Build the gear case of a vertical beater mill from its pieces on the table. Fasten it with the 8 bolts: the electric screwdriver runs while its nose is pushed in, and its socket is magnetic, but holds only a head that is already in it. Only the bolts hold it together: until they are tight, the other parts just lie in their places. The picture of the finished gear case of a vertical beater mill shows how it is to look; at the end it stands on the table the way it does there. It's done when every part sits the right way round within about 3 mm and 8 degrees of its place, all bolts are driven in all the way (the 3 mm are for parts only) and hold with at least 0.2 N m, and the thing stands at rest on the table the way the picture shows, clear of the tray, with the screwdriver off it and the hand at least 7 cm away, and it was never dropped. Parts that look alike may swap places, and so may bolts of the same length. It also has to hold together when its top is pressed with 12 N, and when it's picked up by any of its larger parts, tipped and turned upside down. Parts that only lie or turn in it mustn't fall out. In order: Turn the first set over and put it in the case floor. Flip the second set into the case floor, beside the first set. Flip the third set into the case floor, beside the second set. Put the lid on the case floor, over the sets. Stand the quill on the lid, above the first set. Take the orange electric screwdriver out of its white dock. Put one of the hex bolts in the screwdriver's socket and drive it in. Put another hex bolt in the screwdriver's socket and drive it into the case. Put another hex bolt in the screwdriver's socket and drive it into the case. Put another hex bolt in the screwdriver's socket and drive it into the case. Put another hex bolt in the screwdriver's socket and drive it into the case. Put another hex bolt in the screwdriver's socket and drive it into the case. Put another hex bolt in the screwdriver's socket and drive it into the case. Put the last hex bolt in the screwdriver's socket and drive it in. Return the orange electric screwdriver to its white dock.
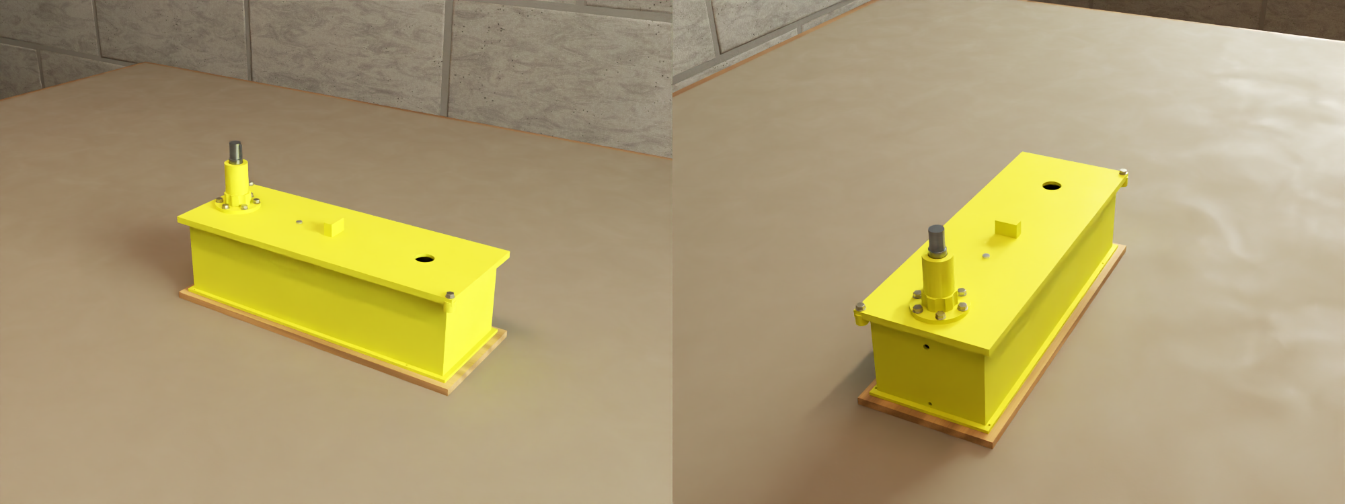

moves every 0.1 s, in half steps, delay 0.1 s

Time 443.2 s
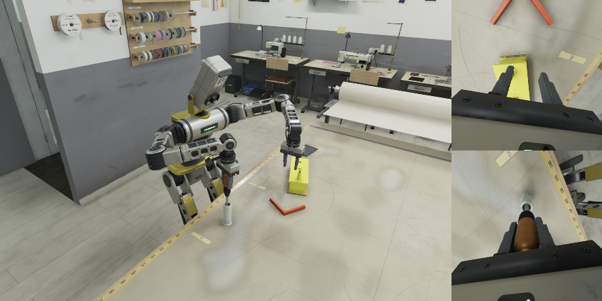C529 R504690520500600501443500582033e435649503 L585704577501600498415501553048e581641650

R500408500e508446515
R501412499e505438518 Le497494500
R503420500e503438523 L500500500
R501440499e502450518
R500460500
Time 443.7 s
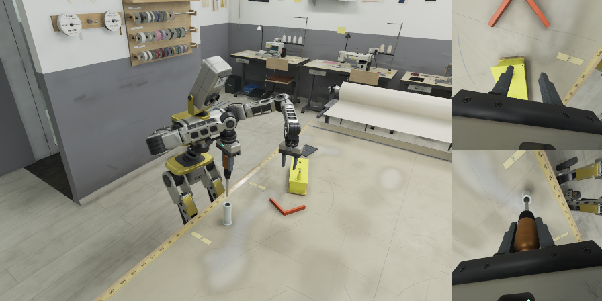C529 R504666520500600500443500582033e436633508 L583703577500600498415501553048e580640649

R500480500
Re499492504
hold
hold
hold
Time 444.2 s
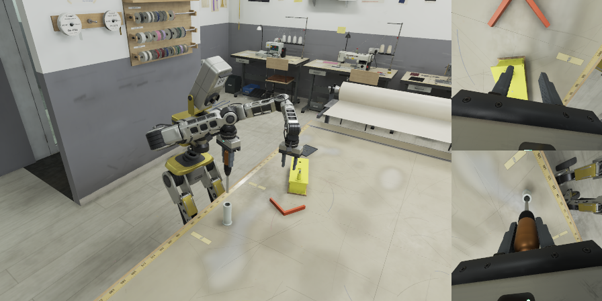C529 R504664519500600500443500582033e436631509 L583703577500600498415501553048e580640649

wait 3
R497498500 L500500497 B499500495
R490498496500502500500 L495500490500502500500 B497500487
R480498492500506500500 L489500479500506500500 B495500477
R471498490500508500500 L485498469500508500500 B494500469
R470498491500508500500 L483498468500508500500 B492500460
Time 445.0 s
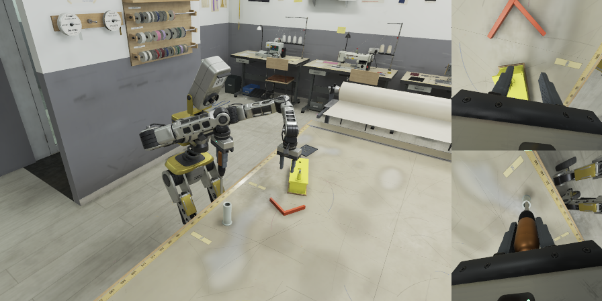C529 R495664518500600500450500586033e429631511 L579704569500600498419501559048e580640643

R470498491500508500500 L482500469500506500500 B490501453
R469496495500506500500 L481500471500506500500 B489501446
R472496498500506500500 L481500474500508500500 B488501439
R474498498500506500500 L481500477500508500500 B486500433
R474498498500506500500 L481498479499506499500 B485501428
